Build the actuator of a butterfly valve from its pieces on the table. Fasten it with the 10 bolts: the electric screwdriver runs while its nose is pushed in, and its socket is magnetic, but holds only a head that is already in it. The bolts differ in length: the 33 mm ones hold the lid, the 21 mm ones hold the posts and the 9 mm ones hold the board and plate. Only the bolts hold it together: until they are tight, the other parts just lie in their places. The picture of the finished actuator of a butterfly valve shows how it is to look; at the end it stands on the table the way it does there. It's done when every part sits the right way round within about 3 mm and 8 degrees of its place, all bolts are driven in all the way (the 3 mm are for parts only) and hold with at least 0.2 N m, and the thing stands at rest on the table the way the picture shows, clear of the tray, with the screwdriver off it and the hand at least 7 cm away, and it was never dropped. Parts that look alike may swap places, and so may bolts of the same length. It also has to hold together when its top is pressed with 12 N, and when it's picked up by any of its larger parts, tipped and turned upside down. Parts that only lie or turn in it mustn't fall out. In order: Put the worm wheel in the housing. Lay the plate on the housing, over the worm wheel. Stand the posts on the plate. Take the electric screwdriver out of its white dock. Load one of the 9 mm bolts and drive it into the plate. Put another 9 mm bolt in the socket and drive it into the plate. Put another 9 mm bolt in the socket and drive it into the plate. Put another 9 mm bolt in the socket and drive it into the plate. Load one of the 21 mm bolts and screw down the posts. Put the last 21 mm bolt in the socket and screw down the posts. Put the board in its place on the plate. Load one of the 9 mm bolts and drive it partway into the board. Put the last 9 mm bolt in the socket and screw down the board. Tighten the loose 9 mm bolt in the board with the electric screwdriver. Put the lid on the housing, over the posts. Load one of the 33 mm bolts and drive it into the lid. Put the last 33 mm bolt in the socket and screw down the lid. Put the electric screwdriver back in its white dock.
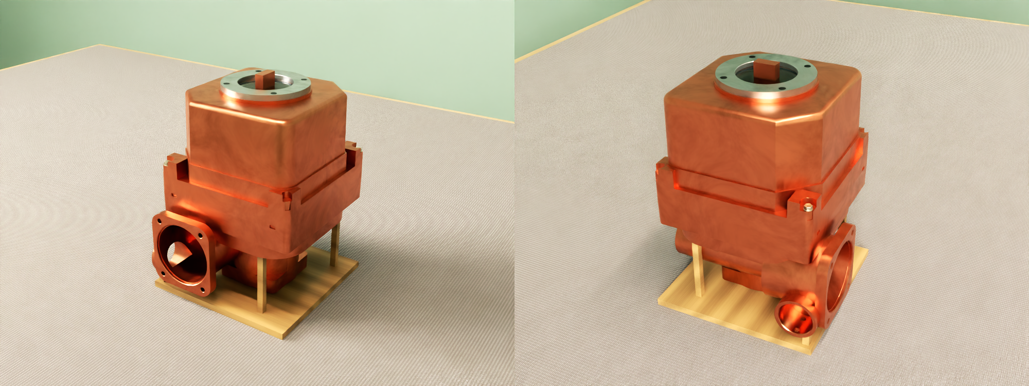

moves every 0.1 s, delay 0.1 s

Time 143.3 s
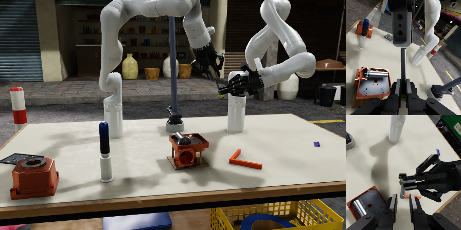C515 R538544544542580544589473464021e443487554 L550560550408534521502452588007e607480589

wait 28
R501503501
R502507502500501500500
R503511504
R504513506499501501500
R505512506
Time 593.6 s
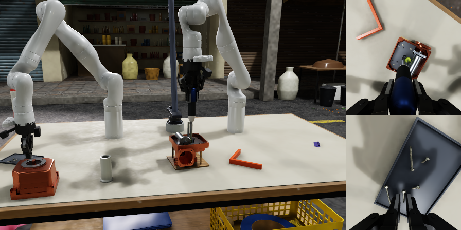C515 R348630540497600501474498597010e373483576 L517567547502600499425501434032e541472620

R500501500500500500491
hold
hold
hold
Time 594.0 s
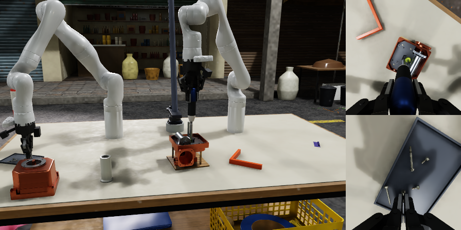C515 R348630540497600501474498597002e373483576 L517567547502600499425501434032e541472620

R501498500 L501502500
R501493500 L501496500
R503486500500497499500 L501486500
R510483500500492497500 L500473500
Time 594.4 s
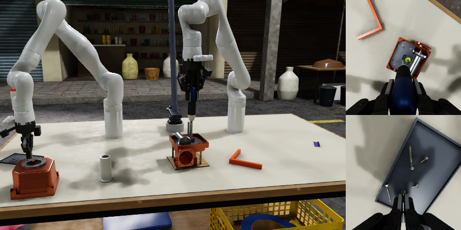C515 R348628540497600501474498596002e374483576 L517566547502600499425501434032e541472620

R519483501500486495500 L500462499
R529487501500480492500 L500461499
R534490502499476490500 L498465499500500503500
R537490501498475489500 L493473501499500509500
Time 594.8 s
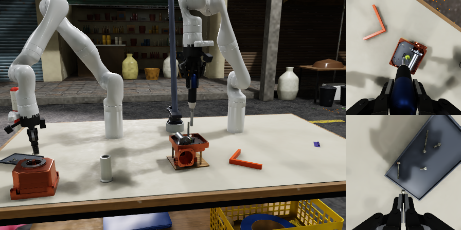C515 R358622540505600501452501588002e374479582 L517551547502600499425501434032e544471620

R537489501498474489500 L488485503497500515500
R538489501497473489500 L484497505496500522500
R537490501496474489500 L480505506496500526500
R538490502495474488500e485505512 L479507506495500528500
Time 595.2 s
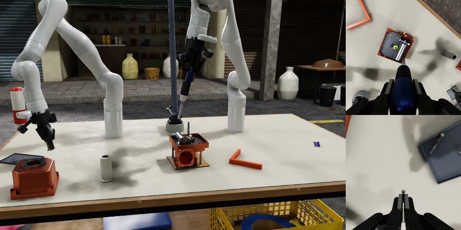C515 R377617540521598502421516559002e370479588 L511547548473596495428476435032e557464626

R538490502494474488500 L480504506495500527500
R537490502493474488500 L485503505496500522500
R537490501492475488500 L489502504497499517500
R538489500491476488500 L493501503498499511500
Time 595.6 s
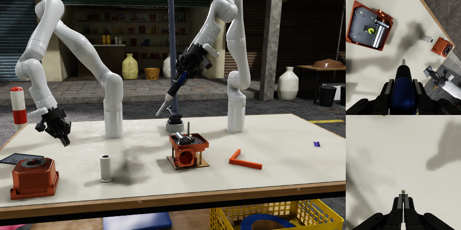C515 R393612541536593503409534522002e365481592 L504550550444582490440451437032e567461630

R538489500490476488500 L496500502499500507500
R537489502490476488500e479514505 L499500501
R536490503489477487500
R537490501488477487500
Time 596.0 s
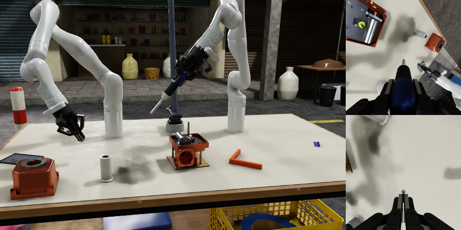C515 R408607542548588505413548489002e360484593 L503550551439578489443447437032e568461631

R537490500487478487500
R537489500486479487500
R537488501485479487500 L500499500499500501500
R538488502485479487500
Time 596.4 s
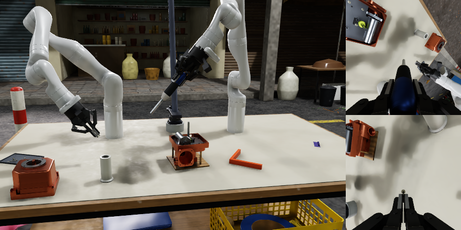C515 R426601542563577506436556448002e349494593 L503550551439578489443447437032e569461631

R538489502484480487500
R538489501483481486500
R537489501482482486500
R536489501482483487500
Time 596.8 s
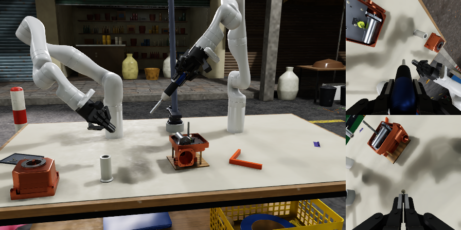C515 R442596544575566508466549420002e341505590 L503550551438578489443446438032e569461631

R537489501481483487500
R537490502481484486500
R536491502480485486500
R535491501480486487500
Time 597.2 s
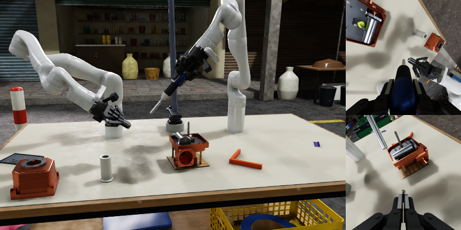C515 R457592545584553510495527404002e335521582 L503550551438578489443446438032e569461631

R534490502482488488500
R528491502484491490500
R521493502488493492500
R513496501492495494500
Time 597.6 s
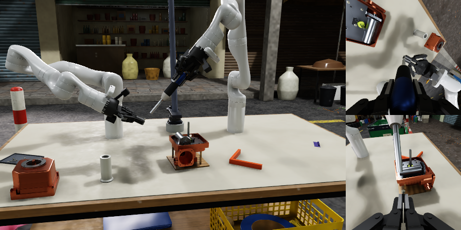C515 R469589546589543512512503401002e334534575 L503550551438578489443446438032e569461631

R508498501496497497500
R503499500498499499500
hold
hold
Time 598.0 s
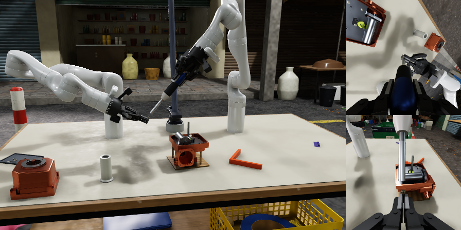C515 R471588546590541512515498401002e334536573 L503550551438578489443446438032e569461631

hold
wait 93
R501497501
R502494501
R503492502
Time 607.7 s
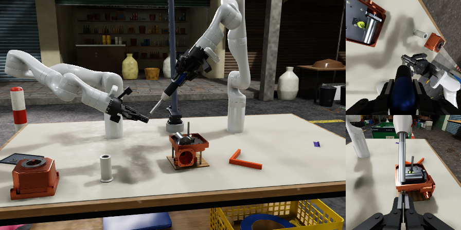C515 R471587547590541513515498401002e334536573 L503550551438578489443446438032e569461631

R504492502
R503493502
R502495501
R502498501
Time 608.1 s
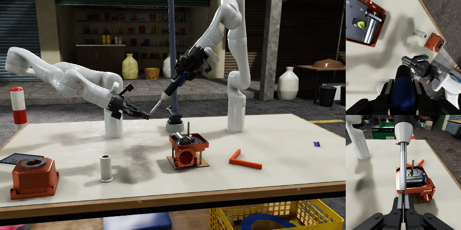C515 R472584547590542512514498401002e335533574 L503550551438578489443446438032e569461631

R503500501
R503500501499500504500
R501499500499500510500
R500497500498500515500
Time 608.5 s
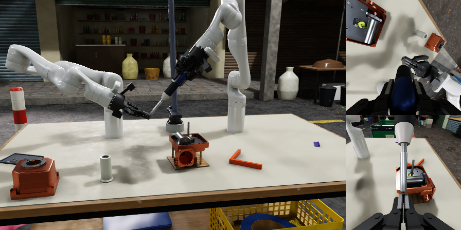C515 R473584547587548512514498401002e338525573 L504550551439578489443447437032e569461631

R499496500498500516500
R500496500498500514500 L499499500494506500500e508499499
R500497499498500512500 L499500500487515499500e514499497
R501497499498500510500 L499500500482521498500e515499497
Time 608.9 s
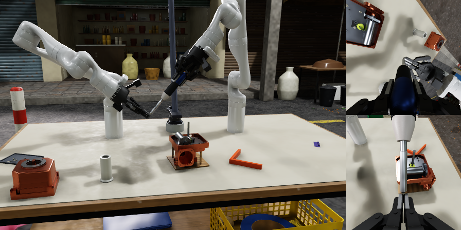C515 R472583547575565510515499401002e350504575 L503550551439578488436442449032e572460630

R501497500499500506500 L500500500481522498500e514499497
L500499500481523498500e514499496
R500500500500500500500 L500500500482522498500e513500495
L499500500481522497500e513500496
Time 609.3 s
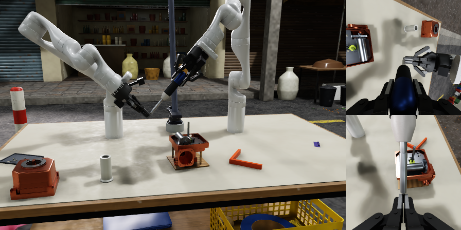C515 R473583547571570509515498401001e354498576 L503550551438577488424436484032e576460629

L500499500481522497500e513500496
L500499500482522497500e513500495
L500500500482522498500e514501494
L500500500481523498500e514501494
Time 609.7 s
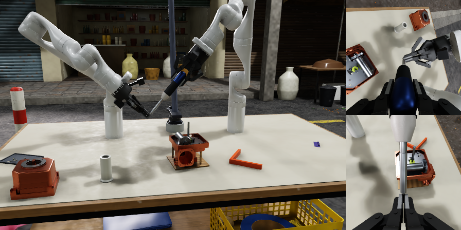C515 R473583547571570510515499401001e354498576 L503550551437577487424443532032e583460627

R501499500 L500500500485518498500
R502498500
hold
hold
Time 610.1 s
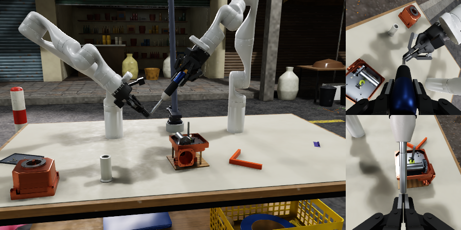C515 R473583547571570510515499401001e355498576 L504550551436576487430450551032e585460627

R500499500
hold
hold
hold
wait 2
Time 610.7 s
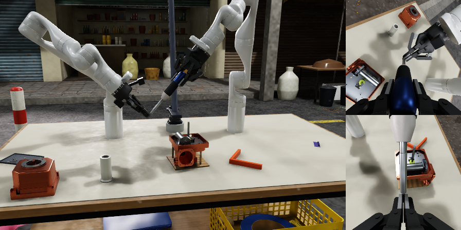C515 R473583547571570510515499401001e355498576 L504550551436576487430450551032e585460627

hold
hold
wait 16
L500500500500501500500
hold
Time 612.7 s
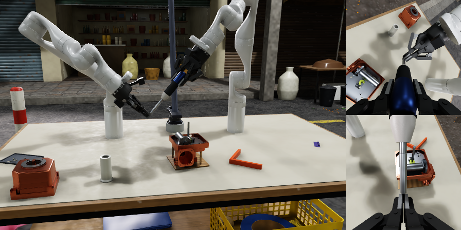C515 R473582547571570510515499401001e355498576 L504550551436576486430450551032e585460627

hold
hold
hold
hold
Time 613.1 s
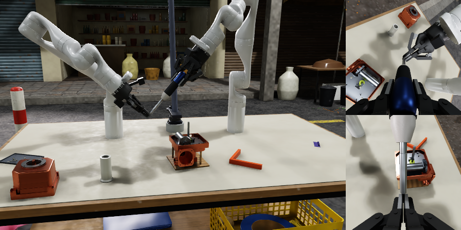C515 R473582547571570510515499401001e355498576 L504550551436576487430450551032e585460627

hold
hold
hold
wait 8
R500500500
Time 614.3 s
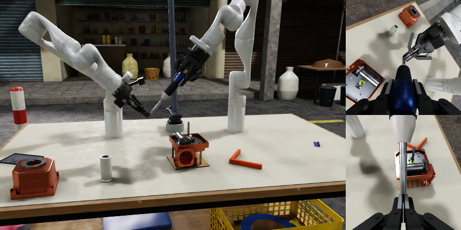C515 R473582547571570510515499401001e355498576 L504550551436576487430450551032e585460627

hold
hold
R500500500500500500514
R500500500500500500506
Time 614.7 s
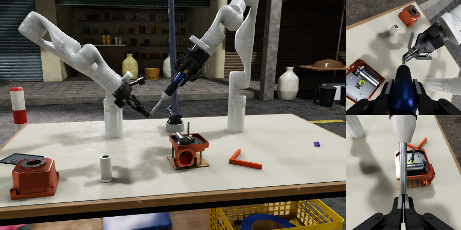C515 R473583547571570510515499401001e355498576 L504550551436576487430450551032e585460626

hold
R500500500
hold
hold
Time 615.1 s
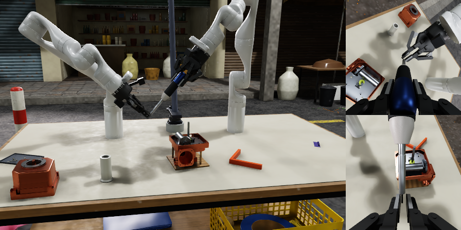C515 R473583547571570510515498401012e355498576 L504550551436576487430450551032e585460626

R498499500
R494496499
R487491497
R479485495
